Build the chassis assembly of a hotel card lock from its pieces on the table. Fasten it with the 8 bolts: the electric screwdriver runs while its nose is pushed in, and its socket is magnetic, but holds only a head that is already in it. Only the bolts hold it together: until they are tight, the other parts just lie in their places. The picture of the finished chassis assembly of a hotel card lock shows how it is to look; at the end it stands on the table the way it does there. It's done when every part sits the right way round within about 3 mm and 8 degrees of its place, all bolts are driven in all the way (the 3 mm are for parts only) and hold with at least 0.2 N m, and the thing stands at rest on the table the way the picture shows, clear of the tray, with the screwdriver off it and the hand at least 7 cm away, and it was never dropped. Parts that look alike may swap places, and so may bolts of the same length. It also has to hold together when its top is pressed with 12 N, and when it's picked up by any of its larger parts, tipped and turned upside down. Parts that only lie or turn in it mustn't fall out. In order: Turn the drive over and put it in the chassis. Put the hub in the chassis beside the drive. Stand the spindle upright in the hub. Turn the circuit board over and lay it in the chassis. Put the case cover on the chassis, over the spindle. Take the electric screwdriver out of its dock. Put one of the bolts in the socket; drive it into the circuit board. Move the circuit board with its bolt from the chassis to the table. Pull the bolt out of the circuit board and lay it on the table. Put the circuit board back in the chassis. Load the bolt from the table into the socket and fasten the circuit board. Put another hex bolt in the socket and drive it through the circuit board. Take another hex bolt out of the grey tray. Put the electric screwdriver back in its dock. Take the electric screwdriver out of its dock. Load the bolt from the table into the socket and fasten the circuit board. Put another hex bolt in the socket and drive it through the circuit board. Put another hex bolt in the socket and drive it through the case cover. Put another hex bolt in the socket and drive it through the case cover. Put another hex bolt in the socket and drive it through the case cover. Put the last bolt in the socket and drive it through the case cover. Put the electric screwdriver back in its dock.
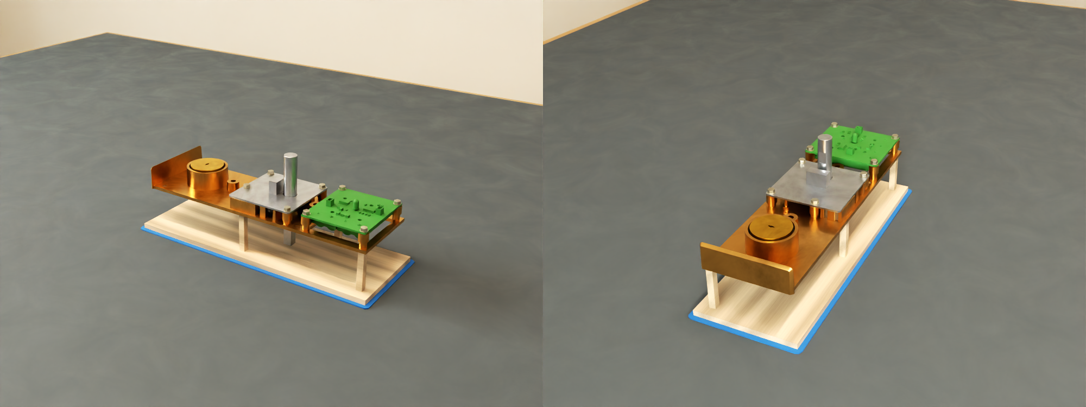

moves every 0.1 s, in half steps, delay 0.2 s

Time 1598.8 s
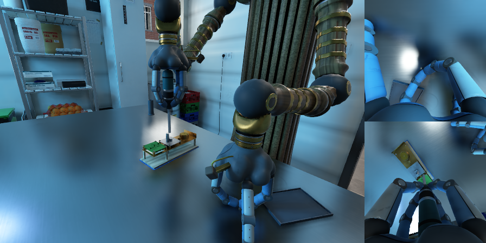C518 R488529394501600497445498417024t500480677i521502678m498524678r478500677e499499493 L538585337499600500402499519000t500507662i640500662m500492662r361500663e625517395

Rt503526483 L500490498i492500505r508500505
Rt503526483 L499490496i492500505r508500505
Rt503526483 L499492496i492500505r508500505
Rt503526483 L499496494i492500505r507500504
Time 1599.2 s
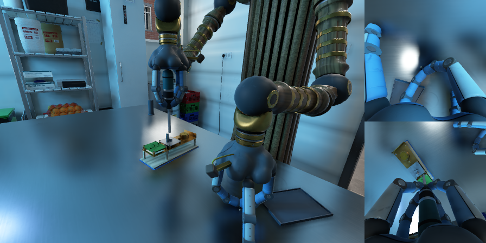C518 R488529394500600497445498417024t500480677i521502678m498524678r478500677e499499493 L538583336499600500402499519000t500507662i630500669m500492662r370500669e625517394

Rt503526483 Li491500505r507500504
Rt503526483 L500498500i491500504r507500504
Rt503526483 Li492500504r507500504
Rt503526483 Li494500503r505500503
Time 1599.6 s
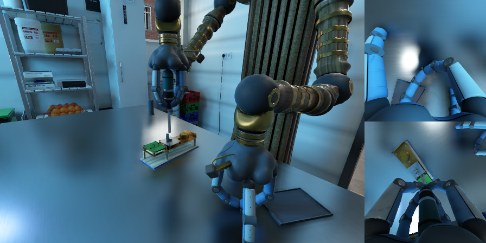C518 R488529394500600497445498417024t500480677i521502678m498524678r478500677e499499493 L537583334499600500402499519000t500507662i622500674m500492662r376500673e624516393

Rt503526483 Lt500498498i498500501m500504497r503500501
Rt503526483 Lt500502499i506500497m500499498r494500497
Rt503526483 Lt500506500i513500492m500495500r487500492
Rt504526483 Lt500507501i522500485m500493501r487500492
Rt504526483 Li519500486r484500488
Rt504526483 Lm500497501r488500491
